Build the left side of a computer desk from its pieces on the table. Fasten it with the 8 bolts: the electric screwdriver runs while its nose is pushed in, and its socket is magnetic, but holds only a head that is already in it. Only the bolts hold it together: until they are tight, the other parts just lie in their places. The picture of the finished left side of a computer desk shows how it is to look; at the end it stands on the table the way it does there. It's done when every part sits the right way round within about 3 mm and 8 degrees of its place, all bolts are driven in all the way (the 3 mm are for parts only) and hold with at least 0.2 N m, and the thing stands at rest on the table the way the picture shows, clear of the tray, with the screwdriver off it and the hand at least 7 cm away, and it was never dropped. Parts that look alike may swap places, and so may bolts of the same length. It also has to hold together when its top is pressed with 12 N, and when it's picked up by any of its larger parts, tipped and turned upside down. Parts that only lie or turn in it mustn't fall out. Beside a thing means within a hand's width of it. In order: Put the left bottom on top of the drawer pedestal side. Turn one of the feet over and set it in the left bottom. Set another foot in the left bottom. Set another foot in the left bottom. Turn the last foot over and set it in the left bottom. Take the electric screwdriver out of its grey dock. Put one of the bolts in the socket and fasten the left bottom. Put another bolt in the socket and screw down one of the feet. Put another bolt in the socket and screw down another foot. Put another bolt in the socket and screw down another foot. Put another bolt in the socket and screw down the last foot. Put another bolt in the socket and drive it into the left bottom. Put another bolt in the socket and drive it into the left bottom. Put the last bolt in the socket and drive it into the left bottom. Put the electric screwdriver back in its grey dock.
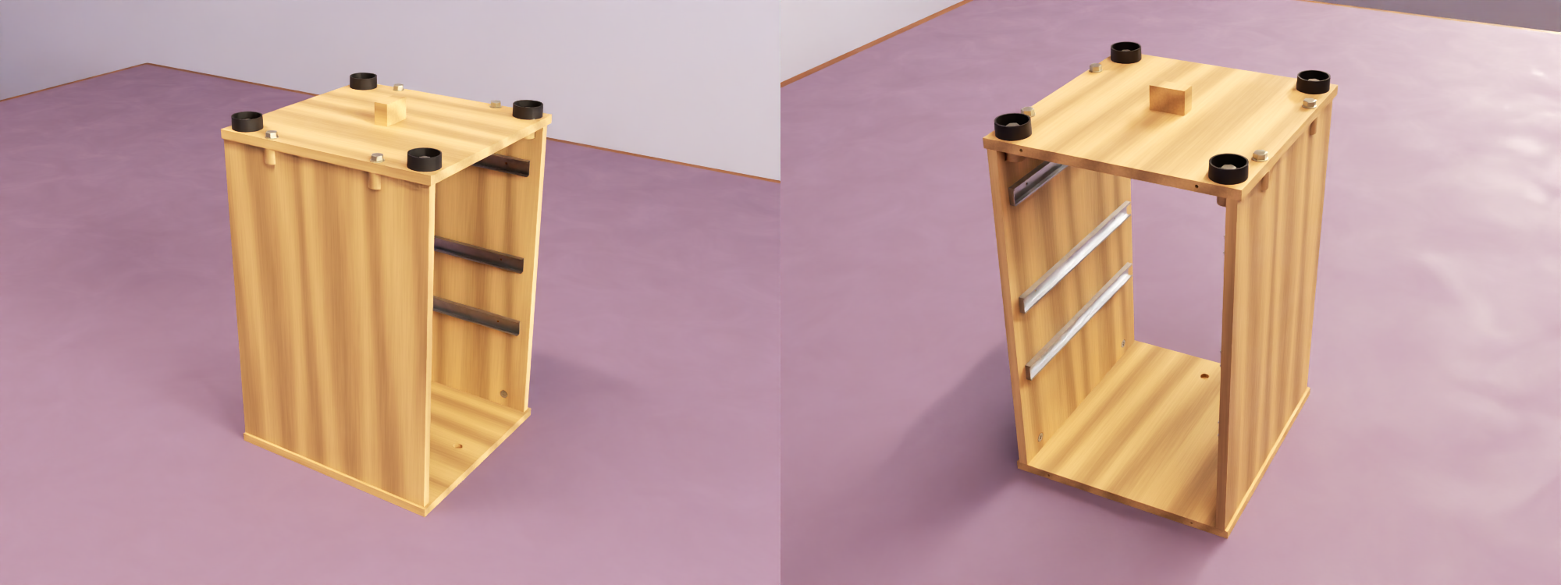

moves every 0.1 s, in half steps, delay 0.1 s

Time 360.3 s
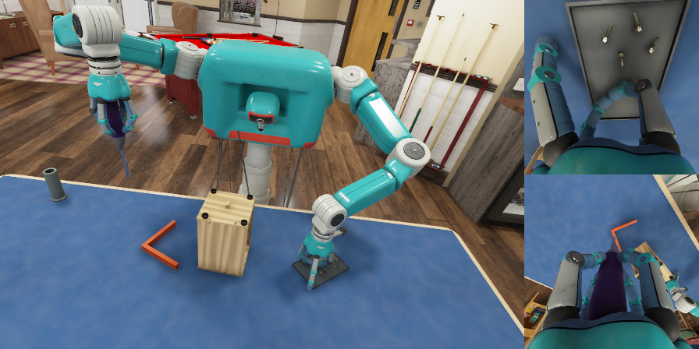C533 R425580406500600500599500489025t500481623i519500623m500519622r481500623e382545461 L559674395500600500597500474000t500505611i585500616m500494611r414500616e617595430

Ri471496481m502475485r530496481 Lr505500503
Ri471496482m502475485r530496481 Lr505500503
Ri471496482m502475485r530496481 Li494500503r506500503
Ri471496482m502475485r530496481 Li495500503
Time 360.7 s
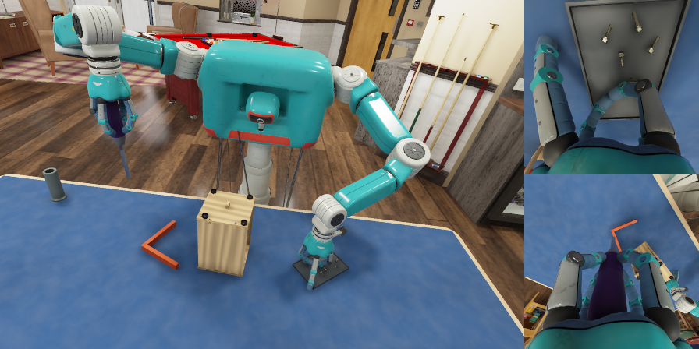C533 R425580406500600500599500489025t500481623i519500623m500519622r481500623e382545461 L559674395500600500597500474000t500505611i586500617m500494611r415500617e617595430

Ri471496482m502475485r530496481
Ri471496482m502475485r530496481 Li494500503r505500503
Ri471496481m502475485r530496480 Li494500503r504500503
Ri471496481m502475485r530496480
Ri471496482m502475485r530496481 Li495500503r505500503
Ri471496482m502475485r530496481
Ri471496482m502475485r530496481
Ri471496482m502475485r530496481 Lr506500503
Ri471496482m502475485r530496481
Ri471496482m502475485r530496481
Ri471496482m502475485r530496481 Lr505500503
Ri471496482m502475485r530496481
Ri471496482m502475485r530496481
Ri471496482m502475485r530496481
Ri471496482m502475485r530496481
Ri471496482m502475485r530496481
Ri471496482m502475485r530496481
Ri471496482m502475485r530496481
Ri471496482m502475485r530496481
Ri471496482m502475485r530496481
Ri471496482m501475485r530496481
Ri471496482m501475485r530496481
Ri471496482m501475485r530496481
Ri471496482m501475485r530496481
Ri471496482m501475485r530496481
Ri471496482m501475486r530496481
Ri471496482m501475486r530496481
Ri471496481m501475485r530496480
Ri471496482m501475485r530496481
Ri471496482m501475485r530496481
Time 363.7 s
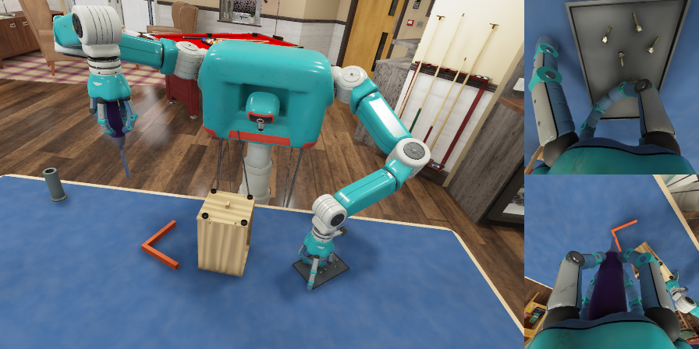C533 R425580406500600500599500489025t500481623i519500623m500519622r481500623e382545461 L559674395500600500597500474000t500505611i585500617m500494611r415500617e617595430

Ri471496482m501475485r530496481
R511494502499498498500i471496482m501475485r530496481 L501498502
R527494500499494496500i471496482m501475485r530496481 L501494502
R550494499499488491500i471496482m501475485r530496481e513496484 L506482501500506503500
R569494500496486488500i471496482m501475485r530496481 L508472501500516507500i495500503r505500503
R582494501495484486500i471496481m501475485r530496480 L516464501500530517500
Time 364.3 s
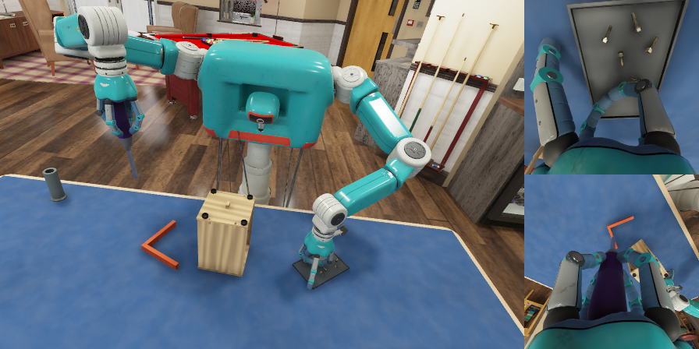C533 R432580406505600499600495495025t500481623i519500623m500519622r481500623e384545458 L559672395499600500596501471000t500505611i581500619m500494611r418500619e619593431

R586494498496482483500i471496481m501475485r530496480 L522460504498546526500r502500501
R588494496496480483500i471496481m501475485r530496480 L528460502495558531500
R588496496494480485500i471496482m501475485r530496481 L531462502490564534500
R588496496494482485500i471496482m501475485r530496481 L531462502487564536500
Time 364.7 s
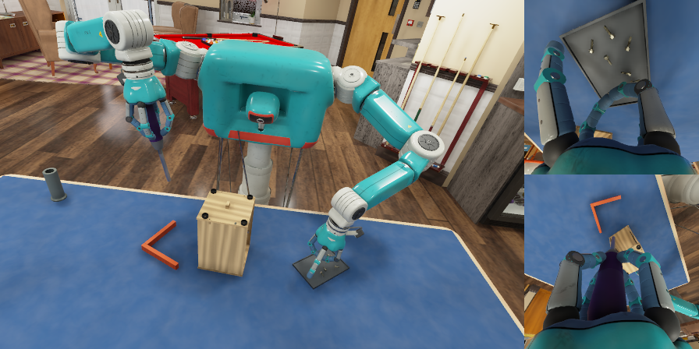C533 R449580405515599498599485507025t500481623i519500623m500519622r481500623e389547452 L563665395483599501582515444000t500505611i579500620m500494611r421500620e628589435

R588494496493482483500i470496481m501475485r530496480e536506467 L533460501482564537500
R587492495493482483500i470496481m501475485r530496480 L532462500478564538500
R588494496491482484500i471496481m501475485r530496480 L531464502475562537500
R590494495491482484500i471496482m501475485r530496481 L531464502469558536500
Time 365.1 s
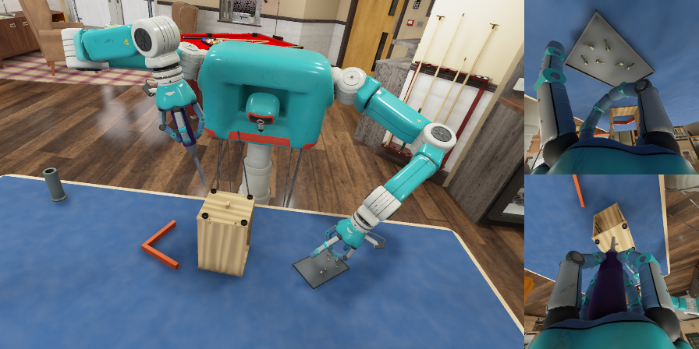C533 R471580403528596496593473524025t500481623i519500623m500519622r481500623e399549443 L570657395455589504535522409000t500505611i579500620m500494611r421500620e641587446

R588496496491482484500i471496481m501475485r530496480 L531464502465556537500
R586500498490482485500i470496481m501475485r530496480 L528464502463554538500
R585508499488482484500i470496481m501475485r530496480 L526468502464546535500
R579524498488482484500i471496481m501475485r530496480e534526479 L521476502471534525500
